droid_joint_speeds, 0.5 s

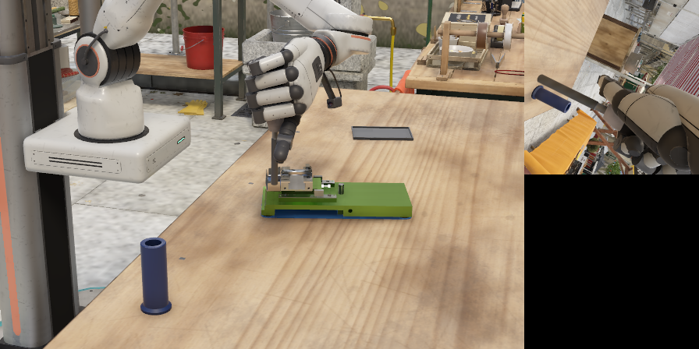R joints 19 34 82 -109 105 1, 500 -435 1023, -84 -47 -27, 50 -87 -4, 0, tips 93 135 113, 31 51 94, 8 50 80, -16 49 76, -40 57 88. Torso joints 412. Base. Camera 963 -1733 1415, -28 90 -34, 95 30 0

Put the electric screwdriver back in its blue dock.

[0.34, 0.07, -0.11, 0.03, -0.39, 0.06, 1.00, 0.000, 0.000, 0.000, 0.000, 0.000, 0.000, 0.000, 0.000, 0.000, 0.000, 0.000, 0.000, 0.000, 0.000, 0.000, 0.000, 0.000, 0.000, 0.000]
